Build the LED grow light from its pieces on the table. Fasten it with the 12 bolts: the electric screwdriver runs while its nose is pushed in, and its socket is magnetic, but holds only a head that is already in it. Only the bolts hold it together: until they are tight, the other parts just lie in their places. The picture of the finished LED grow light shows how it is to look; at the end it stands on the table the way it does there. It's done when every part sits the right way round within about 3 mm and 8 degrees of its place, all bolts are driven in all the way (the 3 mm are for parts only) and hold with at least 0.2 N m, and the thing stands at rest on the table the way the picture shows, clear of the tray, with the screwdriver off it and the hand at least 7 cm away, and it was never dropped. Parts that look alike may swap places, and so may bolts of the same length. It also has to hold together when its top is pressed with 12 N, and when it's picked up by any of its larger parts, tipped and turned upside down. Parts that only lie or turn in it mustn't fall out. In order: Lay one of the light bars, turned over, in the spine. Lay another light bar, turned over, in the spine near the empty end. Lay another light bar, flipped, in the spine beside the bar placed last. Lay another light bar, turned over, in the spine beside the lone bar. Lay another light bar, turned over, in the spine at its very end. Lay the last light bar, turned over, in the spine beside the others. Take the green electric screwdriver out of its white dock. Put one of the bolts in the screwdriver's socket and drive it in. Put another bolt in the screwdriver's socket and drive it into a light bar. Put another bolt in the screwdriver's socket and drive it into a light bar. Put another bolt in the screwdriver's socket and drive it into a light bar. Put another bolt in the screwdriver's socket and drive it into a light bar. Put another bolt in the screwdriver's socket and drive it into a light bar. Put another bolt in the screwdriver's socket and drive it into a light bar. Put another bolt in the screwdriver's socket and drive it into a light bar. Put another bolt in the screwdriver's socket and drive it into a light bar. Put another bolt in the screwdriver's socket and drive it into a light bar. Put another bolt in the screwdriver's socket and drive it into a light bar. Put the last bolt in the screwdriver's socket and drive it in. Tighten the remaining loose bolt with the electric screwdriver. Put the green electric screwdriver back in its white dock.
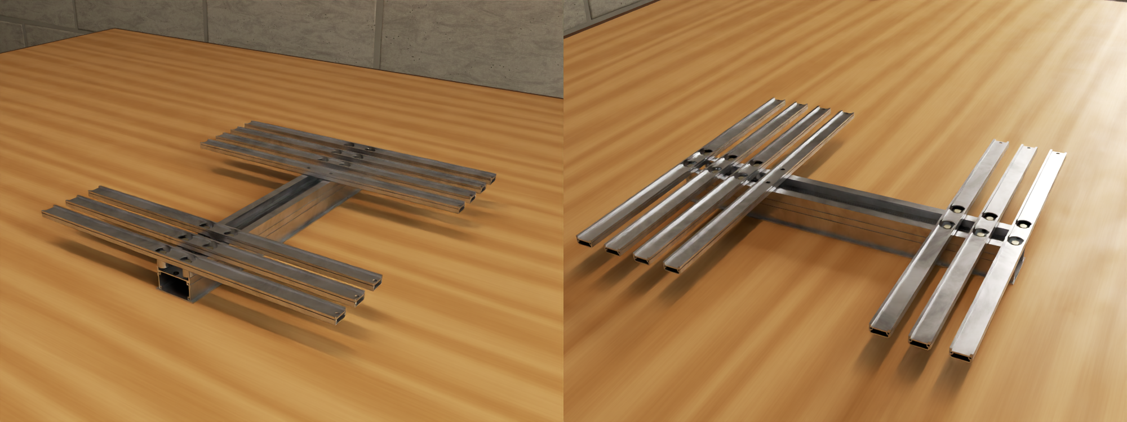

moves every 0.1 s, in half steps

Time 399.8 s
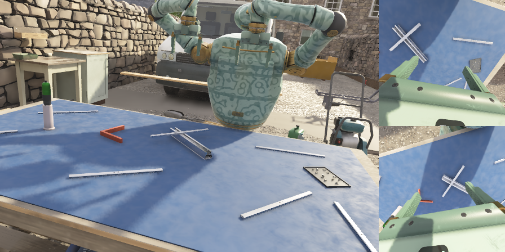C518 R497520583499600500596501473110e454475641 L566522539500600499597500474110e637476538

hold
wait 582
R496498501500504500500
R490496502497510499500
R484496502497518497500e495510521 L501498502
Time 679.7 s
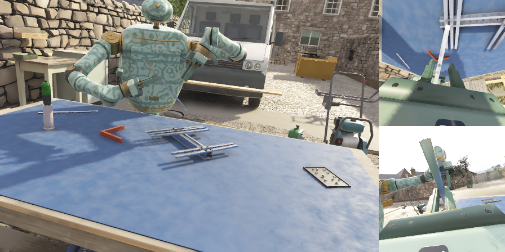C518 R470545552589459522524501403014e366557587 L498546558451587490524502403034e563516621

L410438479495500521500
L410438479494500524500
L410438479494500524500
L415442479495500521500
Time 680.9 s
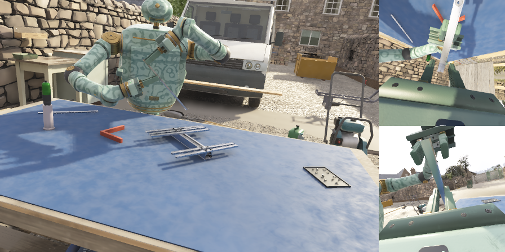C518 R470546552589459522524501403014e366557587 L457530548429569486523504403034e541518606

hold
L499500503
L501500502500500500466
hold
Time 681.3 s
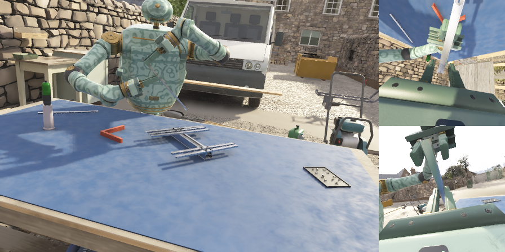C518 R470545552589459522524501403014e366557587 L457530548429569486523504403019e541518606

hold
hold
hold
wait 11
R499498503500500500524
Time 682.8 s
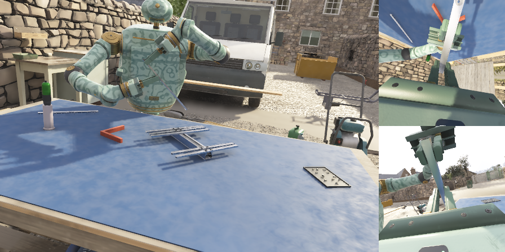C518 R470546552589459522524501403015e366557587 L457530548429569486523504403014e541518606

hold
hold
R500500500
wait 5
R496502501 L501496502
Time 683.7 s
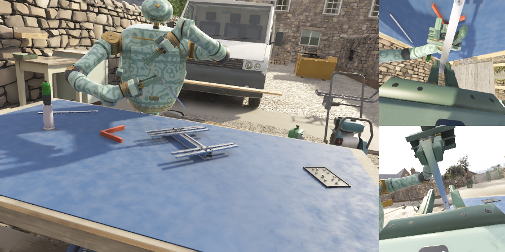C518 R470545552589459522524501403038e366557587 L457530548429569486523504403014e541518606

R491506499 L505492502
R476514494 L513486506
R460526492 L522480507498500501500
R450532493498500505500 L527486509492508497500
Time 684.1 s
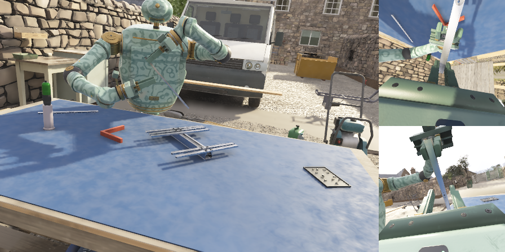C518 R465549551589460522524501403038e364558589 L460528549429569485523503403014e543517607

R450532493496500512500 L528502513486516491500
R454528498494500528500 L533524519476528483500
R459522505488500547500e437430499 L542542525467540476500
R461516511485498561500 L546550529464550473500
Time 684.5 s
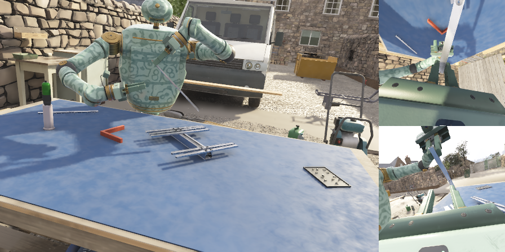C518 R455555550595480523524501403038e354550590 L467532552434574487502484401014e549517610

R459518511484498570500 L546552531463554471500
R457518510484500575500 L548554531463556471500
R452516508482500576500 L550554530466556473500
R448516509480498576500 L550556530468558474500
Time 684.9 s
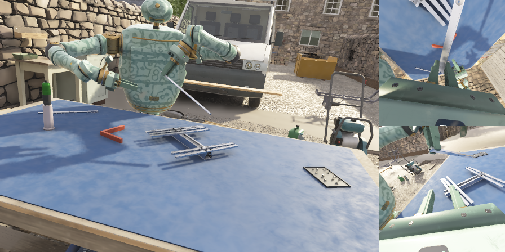C518 R445559552591534523523502403038e343529590 L477544559446583490458462417014e556517615

R447516508482498576500 L548554529470560473500
R445516506483500577500e506412493 L548554531470562473500
R443514507483500577500 L550552530473564474500
R443510507483500577500 L550554530477564474500
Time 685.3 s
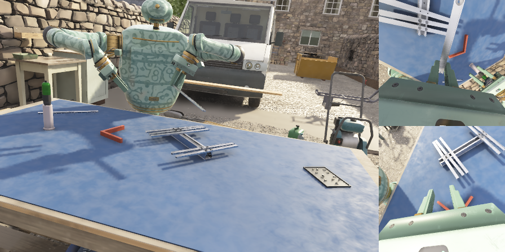C518 R434562554559579515522502402038e343512590 L487556565459591493420460455014e562517619

R443506507483498577500 L549552528479564474500
R445504506485498572500 L548552531480566476500
R448502505487500565500 L550552530482568477500
R464500506490500547500 L550552530485566478500
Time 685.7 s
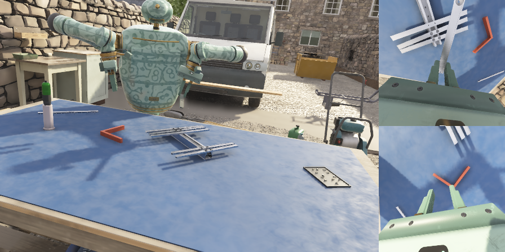C518 R422563555513599504521501402038e352498587 L497568572473596496404473505014e566517623

R480498503494498528500 L548552531489566476500
R491500504497498514500 L549552532491570476500
L550550530493568477500
L549554528495568481500
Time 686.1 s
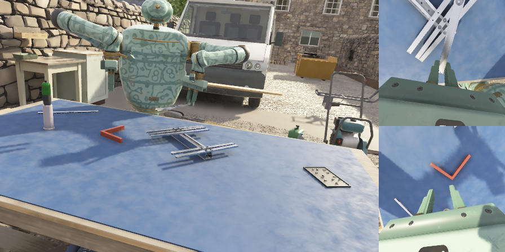C518 R419563555500600501521501402038e355494586 L507578578486599498413489548014e569516627

L547556527497564482500
L538558522500552483500
L525560516500538489500e497510499
L514560509500522494500
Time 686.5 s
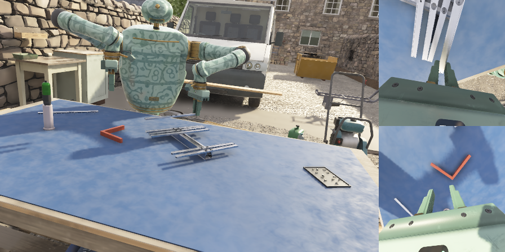C518 R419563555500600501521501402038e355494586 L516591583499600501440499580014e570518628

L504552505499508498500
L501536502
L500520500
hold
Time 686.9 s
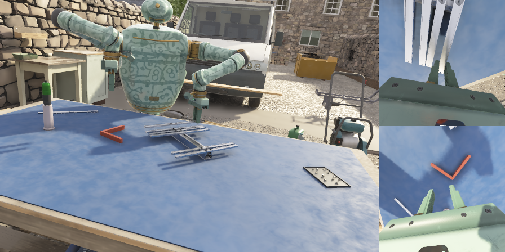C518 R419563555500600501521501402038e355494586 L517601584500600501446500584014e570522627

L499500503
hold
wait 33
L500500500
L500502500
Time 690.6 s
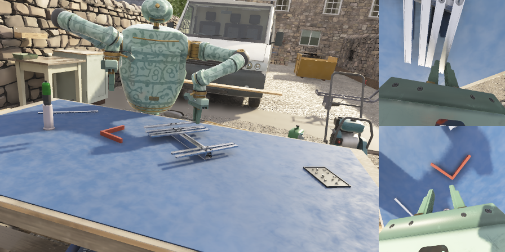C518 R419563555500600501521501402038e355494586 L517601584500600501446500584014e570522627

L498504501498500501500
L498506501496500501500
L500506500
L500506500
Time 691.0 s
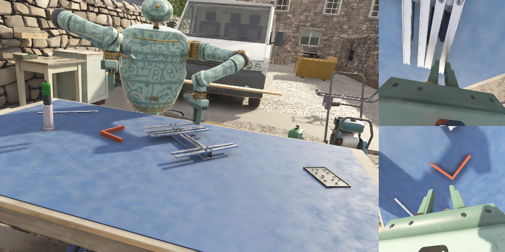C518 R419563555500600501521501402038e355494586 L517603584500600499446500584014e570523627

L498508501
L499510503
L501508502
L500504500
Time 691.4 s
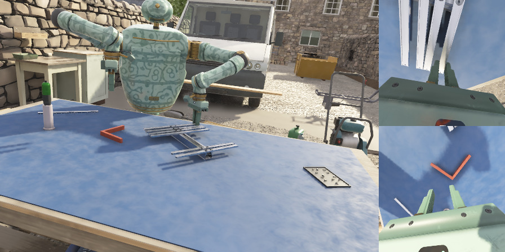C518 R419563555500600501521501402038e355494586 L517605584500600499446501584014e570524627

L500502500
hold
hold
hold
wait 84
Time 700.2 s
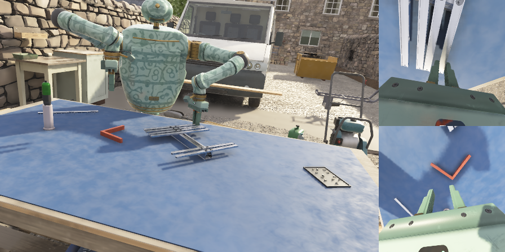C518 R419563555500600501521501402038e355494586 L517605584500600499446501584014e570524627

L500498500501500502515
L500498500501500502508
hold
L499500503
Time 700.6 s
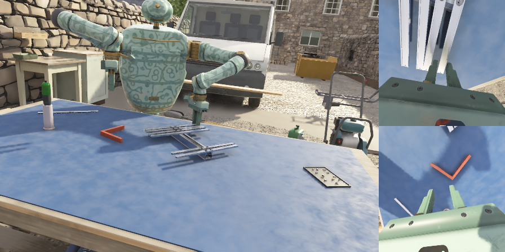C518 R419563555500600501521501402038e355494586 L517605584499600500446500584022e570524627

hold
hold
L500498500
L500490500
L500478500
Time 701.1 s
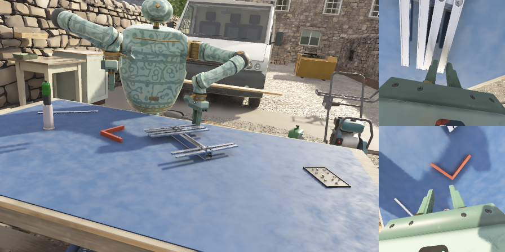C518 R419563555500600501521501402038e355494586 L517604584499600499446500584022e570524627

L503456501
L508434503
L524412508
L539404513501500497500
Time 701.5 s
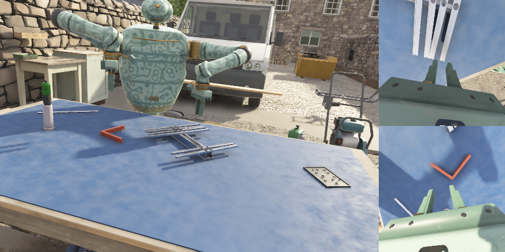C518 R419563555500600501521501402038e355494586 L519591584499600499446500584022e573517631

L551410515
L550428513504500499500
L536454510
L521476505
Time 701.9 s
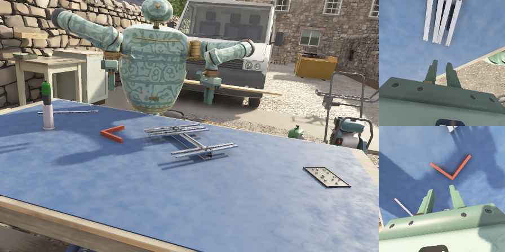C518 R419563555500600501521501402038e355494586 L530575587500600500446500584022e578508639

L508490503
hold
L501500502
hold
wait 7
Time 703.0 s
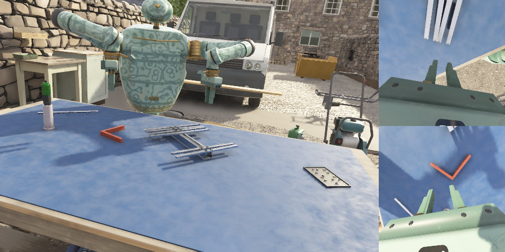C518 R419563555500600501521501402038e355494586 L530575587500600501446499584022e578508640

hold
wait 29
B501504497
B505512492
B510522485
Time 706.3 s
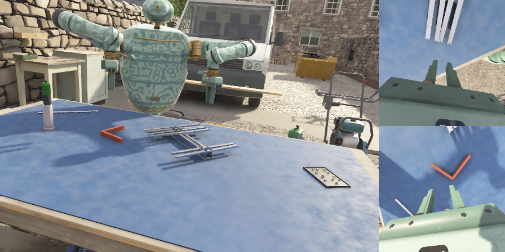C518 R420563555500600501519501402038e357494587 L532574585500600501447500585022e580508638

L504502499500500500500 B514532478
B518541471
B521547467
B523551464
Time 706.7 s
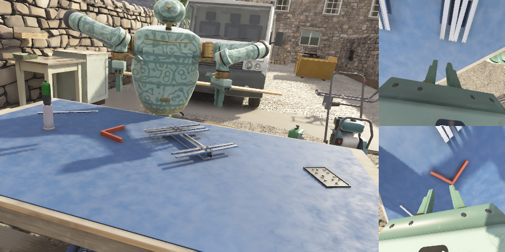C518 R429563554500600501511501401038e367494591 L542575574501600501455500589022e593508624

B524554462
B524553463
B522549466
B520544469
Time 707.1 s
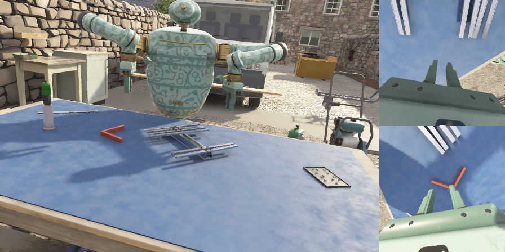C518 R438563552500600501500501400038e381494595 L554575560500600501464500593022e609508604

B516538474
B512529480
B508518488
hold
